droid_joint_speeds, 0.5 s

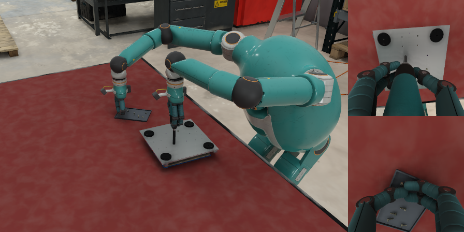R joints 92 79 -71 84 -87 79 -51, 560 -387 14, 0 0 -100, -21 -98 0, 0, tips 0 -5 128, 12 5 130, -12 4 130. L joints 127 36 -79 89 -78 89 -21, 486 -37 149, 0 0 -100, -18 -98 0, 22, tips 0 20 145, 12 -19 146, -12 -20 146. Torso joints 370. Base. Camera 1090 1040 913, -42 -75 -52, -88 48 2

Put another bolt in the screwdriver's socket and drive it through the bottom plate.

[-0.03, 0.12, 0.12, 0.14, 0.23, -0.03, -0.13, 1.00, 0.000, 0.000, 0.000, 0.000, 0.000, 0.000, 0.000, 0.000, 0.000, 0.06, 0.01, 0.04, -0.01, 0.06, 0.07, 0.00, 0.94, 0.000, 0.000, 0.000, 0.000, 0.000, 0.000, 0.000, 0.000, 0.000, 0.000, 0.000, 0.000, 0.000]
